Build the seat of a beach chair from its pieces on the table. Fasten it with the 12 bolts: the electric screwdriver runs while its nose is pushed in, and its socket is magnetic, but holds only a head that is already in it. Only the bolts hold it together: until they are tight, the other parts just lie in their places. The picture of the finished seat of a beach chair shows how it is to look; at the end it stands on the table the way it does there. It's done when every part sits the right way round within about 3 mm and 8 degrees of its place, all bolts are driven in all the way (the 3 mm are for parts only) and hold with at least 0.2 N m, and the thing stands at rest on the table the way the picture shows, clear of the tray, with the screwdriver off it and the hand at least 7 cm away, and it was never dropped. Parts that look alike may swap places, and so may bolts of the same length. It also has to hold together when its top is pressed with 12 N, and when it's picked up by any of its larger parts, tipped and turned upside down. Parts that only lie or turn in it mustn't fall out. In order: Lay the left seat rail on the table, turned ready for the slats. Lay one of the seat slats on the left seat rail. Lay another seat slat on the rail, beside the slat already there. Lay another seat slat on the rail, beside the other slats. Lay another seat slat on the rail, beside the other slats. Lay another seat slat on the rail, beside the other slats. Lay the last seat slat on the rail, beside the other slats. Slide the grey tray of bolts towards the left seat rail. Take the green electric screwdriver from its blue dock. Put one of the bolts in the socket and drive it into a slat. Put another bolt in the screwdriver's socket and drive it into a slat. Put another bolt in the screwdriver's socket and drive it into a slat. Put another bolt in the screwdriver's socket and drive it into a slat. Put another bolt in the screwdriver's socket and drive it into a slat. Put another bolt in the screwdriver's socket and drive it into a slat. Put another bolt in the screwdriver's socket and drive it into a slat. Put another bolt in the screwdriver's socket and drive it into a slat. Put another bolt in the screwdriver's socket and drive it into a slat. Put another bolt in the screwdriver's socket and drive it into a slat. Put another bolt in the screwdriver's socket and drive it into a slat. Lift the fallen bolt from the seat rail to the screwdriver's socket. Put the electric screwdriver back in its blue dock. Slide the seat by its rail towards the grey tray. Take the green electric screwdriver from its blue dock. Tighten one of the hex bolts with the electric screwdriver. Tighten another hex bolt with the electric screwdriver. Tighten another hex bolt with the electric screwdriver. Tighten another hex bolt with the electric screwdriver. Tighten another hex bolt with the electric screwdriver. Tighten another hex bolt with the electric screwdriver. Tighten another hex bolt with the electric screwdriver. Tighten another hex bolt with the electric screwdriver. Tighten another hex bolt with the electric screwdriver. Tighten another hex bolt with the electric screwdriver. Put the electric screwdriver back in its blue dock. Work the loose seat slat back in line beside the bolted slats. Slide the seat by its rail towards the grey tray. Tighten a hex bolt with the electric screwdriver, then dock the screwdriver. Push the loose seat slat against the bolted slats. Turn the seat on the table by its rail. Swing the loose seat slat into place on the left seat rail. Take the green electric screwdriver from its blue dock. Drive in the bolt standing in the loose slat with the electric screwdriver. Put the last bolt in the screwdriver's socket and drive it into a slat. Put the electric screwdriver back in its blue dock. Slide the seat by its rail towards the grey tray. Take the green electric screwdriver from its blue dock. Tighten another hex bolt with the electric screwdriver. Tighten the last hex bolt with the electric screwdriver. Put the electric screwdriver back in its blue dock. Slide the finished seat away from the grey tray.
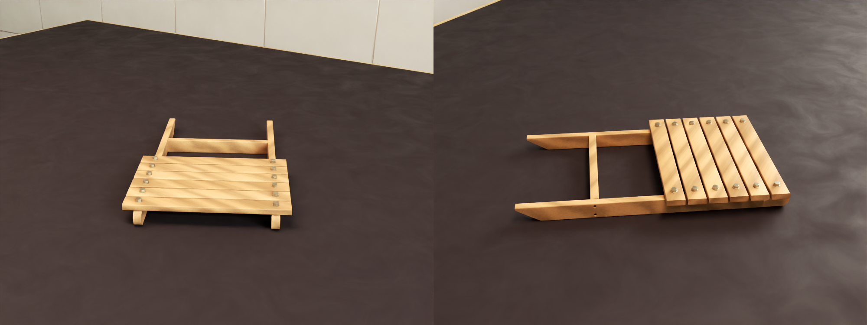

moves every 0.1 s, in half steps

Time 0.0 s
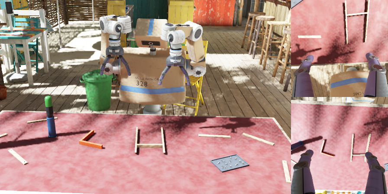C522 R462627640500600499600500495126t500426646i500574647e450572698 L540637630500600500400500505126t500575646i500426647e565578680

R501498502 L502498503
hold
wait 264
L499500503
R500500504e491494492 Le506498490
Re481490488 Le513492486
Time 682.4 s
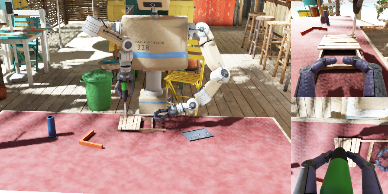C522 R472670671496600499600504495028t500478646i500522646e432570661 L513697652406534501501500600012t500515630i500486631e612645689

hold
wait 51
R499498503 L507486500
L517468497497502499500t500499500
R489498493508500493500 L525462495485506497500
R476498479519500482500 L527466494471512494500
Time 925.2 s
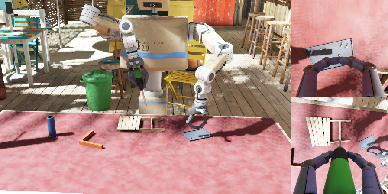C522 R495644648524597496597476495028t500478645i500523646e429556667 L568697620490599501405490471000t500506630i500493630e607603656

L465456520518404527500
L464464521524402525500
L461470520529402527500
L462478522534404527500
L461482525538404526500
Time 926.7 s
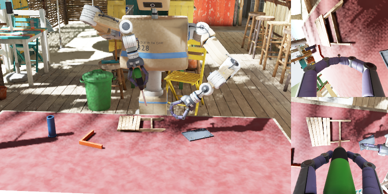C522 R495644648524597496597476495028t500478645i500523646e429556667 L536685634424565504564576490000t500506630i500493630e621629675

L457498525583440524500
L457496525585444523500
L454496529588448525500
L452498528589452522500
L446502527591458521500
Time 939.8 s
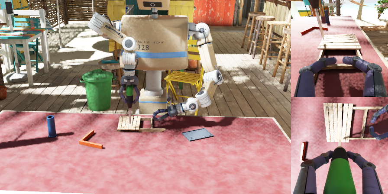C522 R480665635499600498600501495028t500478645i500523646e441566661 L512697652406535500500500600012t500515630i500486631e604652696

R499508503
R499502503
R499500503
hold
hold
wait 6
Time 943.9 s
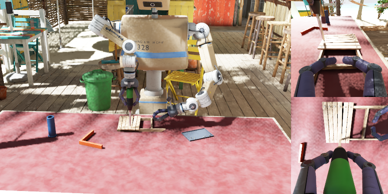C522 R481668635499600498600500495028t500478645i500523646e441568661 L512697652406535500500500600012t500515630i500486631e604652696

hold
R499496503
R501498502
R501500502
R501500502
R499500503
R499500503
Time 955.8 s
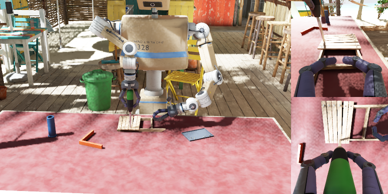C522 R481670635499600498600501495028t500478645i500523646e442570660 L512697652406535500500500600012t500515630i500486631e604652696

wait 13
Ri500461480
hold
hold
hold
hold
hold
hold
hold
hold
hold
hold
hold
hold
L503490498
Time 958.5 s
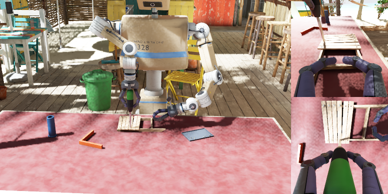C522 R481670635499600498600501495028t500478645i500523646e442570660 L512697652406535500500500600012t500515630i500486631e604652696

R499496503 L515472494
R492498509494500494500e481494504 L530456487493504495500
R477500520484500484500 L543452482480508489500
R467502531475500477500 L558456473466516478500
R465504536472500472500 L575464461452526465500
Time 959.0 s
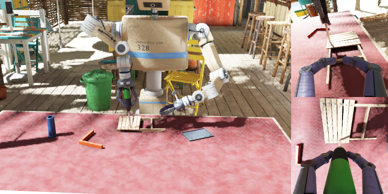C522 R477671639511598486599488497028t500478645i500523646e430569662 L524687647411546500509517598012t500515630i500486631e612648694

R467508535472500472500 L583474456443536457500
R467512535472500472500e383552538 L588482456438546453500
R473508529477500476500 L590486460436556449500e537414428
R484500516 L586490462439564447500e533398421
R494490506 L590494460445570444500e518392420
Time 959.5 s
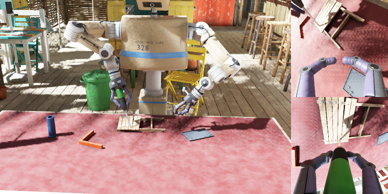C522 R471673645528591469596471500028t500478645i500523646e406578670 L547685636440580500564548559012t500515630i500486631e624629677

R499480503 L591498457454572444500e497390423
R504468502 L588504456462574446500e480394429
R505454501504500500500 L590510455469578446500e463404436
R516440504511500503500 L586522457477576449500
R538424506518498503500 L576538460485568453500
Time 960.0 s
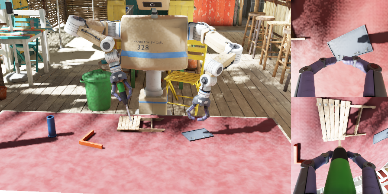C522 R473662645527593474596471499028t500478645i500523646e407570671 L571690624483598500598517490012t500515630i500486631e620605662

R560420507524498505500 L562554471492554463500
R571426507526498506500 L541556483497538474500
R571436507524498505500 L525548490497522483500
R564446507518498503500 L512538497498510492500
R551458505513498502500 L505526501
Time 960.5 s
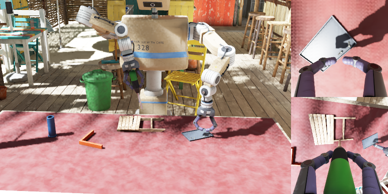C522 R490646647524597493597476495028t500478645i500523646e424558668 L581702619499600500594501465012t500515630i500486631e610607658

R538470506508498502500
R524480505504500500500
R512488505
hold
hold
hold
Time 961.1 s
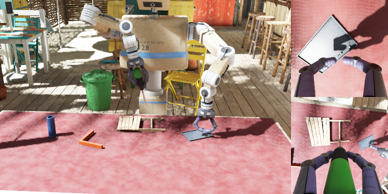C522 R495644647524597496597476495028t500478645i500523646e429556667 L581703619499600500594501466012t500515630i500486631e609608658

hold
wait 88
L499504503
L501516502
L499524503500498500500
L498522504
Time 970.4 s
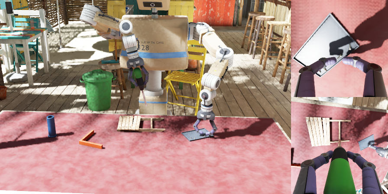C522 R495644647524597496597476495028t500478645i500523646e429556667 L581707619499600500594501466012t500515630i500486631e608610658

L500512504
L499504503
L499498503
hold
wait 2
L499500503
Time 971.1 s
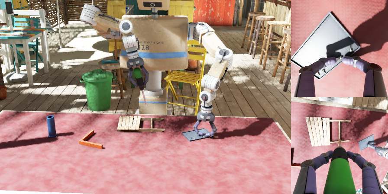C522 R495644647524597496597476495028t500478645i500523646e429556667 L581709619499600500594501467012t500515630i500486631e607611658

L497504502
L493502504
L492500507
L492498507
L491498505
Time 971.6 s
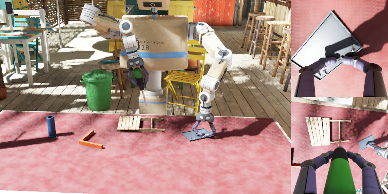C522 R495644647524597496597476495028t500478645i500523646e429556667 L580710619499600500594500467012t500514629i500486631e606612658

L490498506
L491498508
L492498507
L493496504
hold
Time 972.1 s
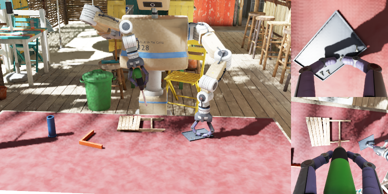C522 R495644647524597496597476495028t500478645i500523646e429556667 L578710620499600500594501467012t500515630i500486631e605612658

hold
hold
hold
hold
L500498504
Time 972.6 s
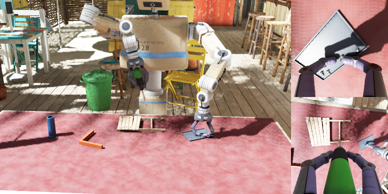C522 R495644647524597496597476495028t500478645i500523646e429556667 L578710620499600500594501467012t500515630i500486631e605612658

hold
L500498504
hold
L500498504
L500500504
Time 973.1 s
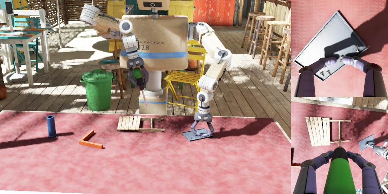C522 R495644647524597496597476495028t500478645i500523646e429556667 L578710620499600500594501467012t500515630i500486631e606612658

L499502503
L499500503
hold
R498496501
hold
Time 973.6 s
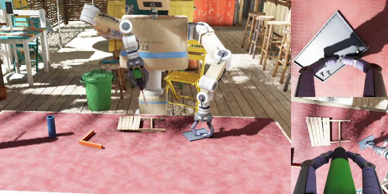C522 R495644647524597496597476495028t500478645i500523646e429556667 L578711620499600500594500467012t500514630i500486630e605612658

Lt500495501i500505501
hold
Li500505500
L500498504t500497500i500505500
Lt500497500i500505500
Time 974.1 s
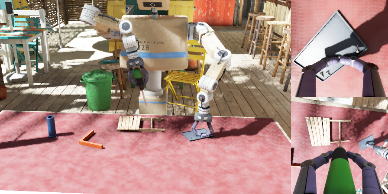C522 R495644647524597496597476495028t500478645i500523646e429556667 L578710620499600500594501467001t500509630i500491630e606612658

Lt500497500
Lt500501500i500500501
Lt500498498i500505497
hold
L499498503
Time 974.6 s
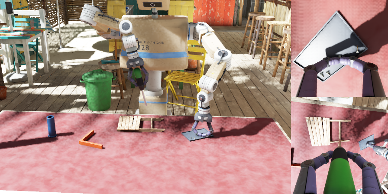C522 R495644647524597496597476495028t500478645i500523646e429556667 L578711621499600500594501467000t500508629i500494630e606612658

Lt500497498i500505497
Lt500496498i500506497
Li500507496
Lt500495498
L498484504t500495497i500508495
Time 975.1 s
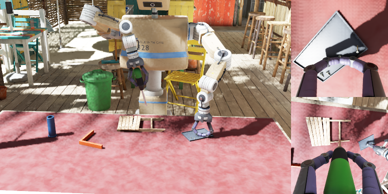C522 R495644647524597496597476495028t500478645i500523646e429556667 L578711621499600500594501467000t500508629i500494630e606612658

L494458506i500509495
L484440509500492504500t500495497i500510494
L473436513503480512500t500494496
L460434519506464527500i500511493
L442430524511446540500t500493495i500512492
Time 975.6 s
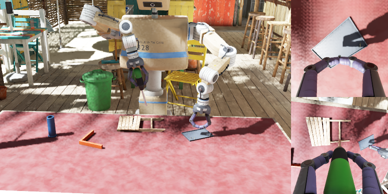C522 R495644647524597496597476495028t500478645i500523646e429556667 L572697623490600500597510480000t500507629i500494630e613608659

L427436530519432549500
L415452537528424556500t500492495i500513491
L410470540539422559500i500514491
L407482542547422561500t500491494i500515490
L406490541556428560500i500516489
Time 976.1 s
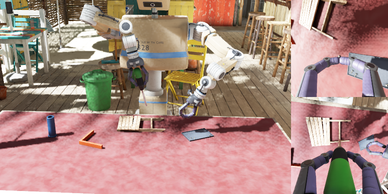C522 R495644647524597496597476495028t500478645i500523646e429556667 L550686631444583503573547549000t500507629i500494630e624616669

L404494542561436562500t500490493
L402496543568442562500i500516488
L400496546574448559500
L402498543569460552500
L404502537561470546500
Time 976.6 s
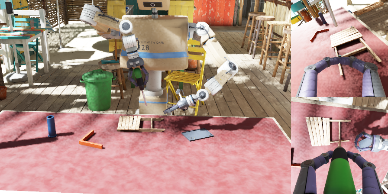C522 R495644647524597496597476495028t500478645i500523646e429556667 L524684641410543506517523596000t500507629i500495630e618636681

L411504530548480535500
L425506522531488521500
L437508515516494512500
L452508509e465510492
L469506506
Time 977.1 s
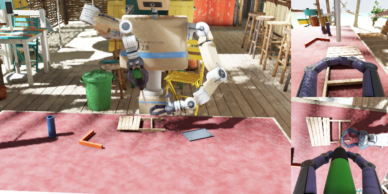C522 R495644647524597496597476495028t500478645i500523646e429556667 L506686646403524505505500600000t500507629i500495630e605645684

hold
L497498502
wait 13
Li500517488
hold
R502500503
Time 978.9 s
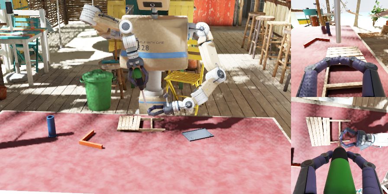C522 R495644647524597496597476495028t500478645i500523646e429556667 L504687646403524505505500600000t500507629i500495630e604645683

R505514504
R506524503
R506524503
R504516502
hold
